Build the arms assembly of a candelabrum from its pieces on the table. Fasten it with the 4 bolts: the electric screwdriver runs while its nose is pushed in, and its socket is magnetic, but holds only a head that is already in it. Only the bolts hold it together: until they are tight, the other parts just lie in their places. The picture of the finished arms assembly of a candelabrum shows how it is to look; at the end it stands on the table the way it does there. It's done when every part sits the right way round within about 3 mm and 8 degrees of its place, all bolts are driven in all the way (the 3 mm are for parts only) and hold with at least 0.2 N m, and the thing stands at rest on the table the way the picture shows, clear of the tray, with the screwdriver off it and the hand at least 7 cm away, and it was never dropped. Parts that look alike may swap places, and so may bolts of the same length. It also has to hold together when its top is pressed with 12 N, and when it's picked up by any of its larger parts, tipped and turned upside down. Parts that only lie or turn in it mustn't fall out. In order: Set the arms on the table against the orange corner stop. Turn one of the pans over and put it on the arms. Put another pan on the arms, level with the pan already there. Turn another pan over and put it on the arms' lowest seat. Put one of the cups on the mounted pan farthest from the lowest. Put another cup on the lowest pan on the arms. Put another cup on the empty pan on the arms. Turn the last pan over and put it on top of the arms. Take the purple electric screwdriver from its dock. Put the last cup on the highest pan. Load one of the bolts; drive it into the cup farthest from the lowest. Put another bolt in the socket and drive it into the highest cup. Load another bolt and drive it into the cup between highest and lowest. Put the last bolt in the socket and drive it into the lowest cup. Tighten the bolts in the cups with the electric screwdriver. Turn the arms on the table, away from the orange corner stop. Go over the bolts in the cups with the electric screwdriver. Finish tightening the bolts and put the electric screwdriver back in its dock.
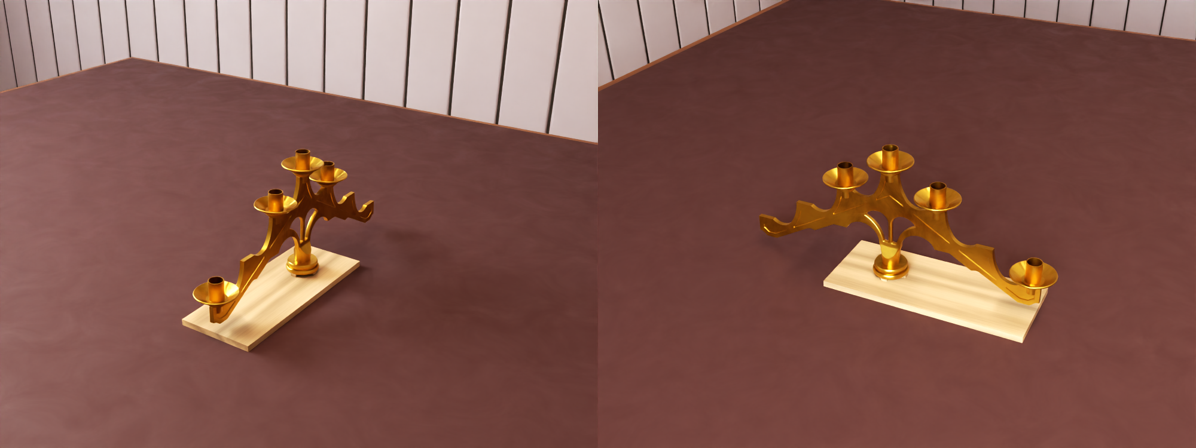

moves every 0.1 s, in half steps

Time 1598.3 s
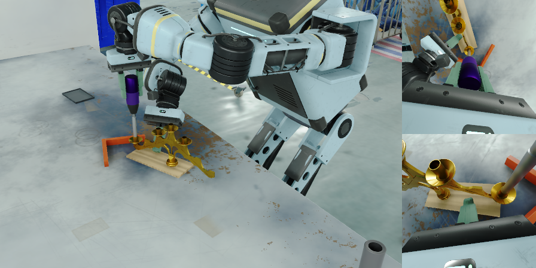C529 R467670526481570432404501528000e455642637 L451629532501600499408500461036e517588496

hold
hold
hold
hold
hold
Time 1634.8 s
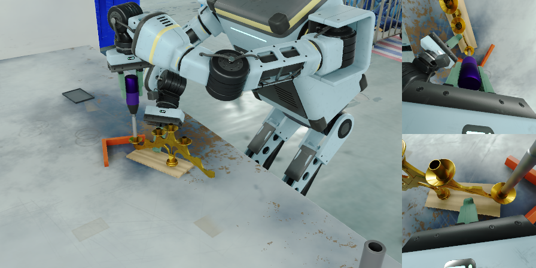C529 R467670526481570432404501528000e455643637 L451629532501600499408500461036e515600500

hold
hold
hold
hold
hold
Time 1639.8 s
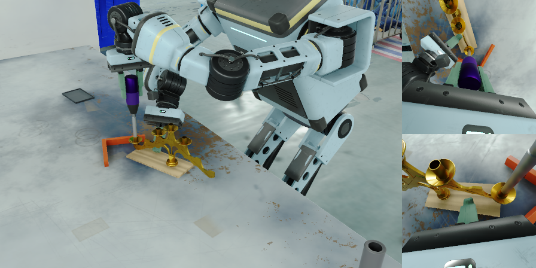C529 R467670526481570432404501528000e455643637 L451629532501600499408500461036e515600500

hold
hold
hold
hold
hold
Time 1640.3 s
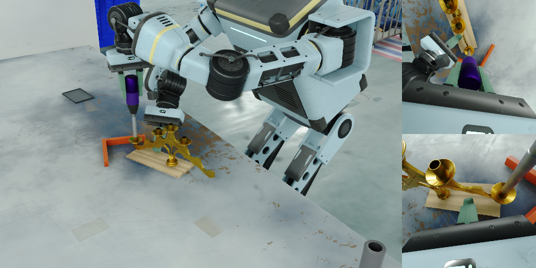C529 R467670526481570432404501528000e455643637 L451629532501600499408500461036e515600500

hold
hold
hold
hold
hold
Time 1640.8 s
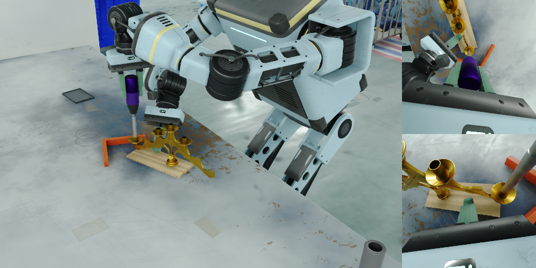C529 R467670526481570432404501528000e455643637 L451629532501600499408500461036e515600500

hold
hold
hold
hold
hold
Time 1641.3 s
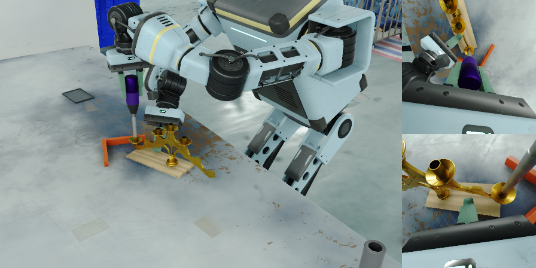C529 R467670526481570432404501528000e455643637 L451629532501600499408500461036e515600500

hold
hold
hold
hold
hold
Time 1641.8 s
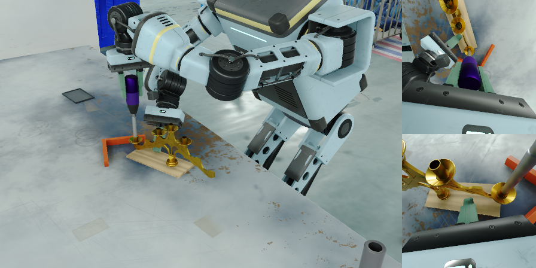C529 R467670526481570432404501528000e455643637 L451629532501600499408500461036e515600500

hold
hold
hold
hold
hold
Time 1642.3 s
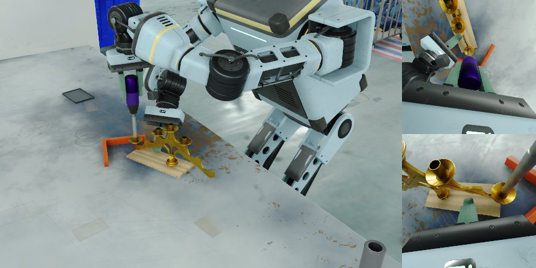C529 R467670526481570432404501528000e455643637 L451629532501600499408500461036e515600500

hold
hold
hold
L500504500
L500512500
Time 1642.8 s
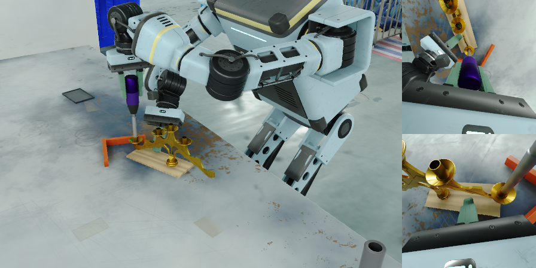C529 R467670526481570432404501528000e455643637 L451629532501600499408500461036e515600500

L500512500
L500500500
L500494500
hold
hold
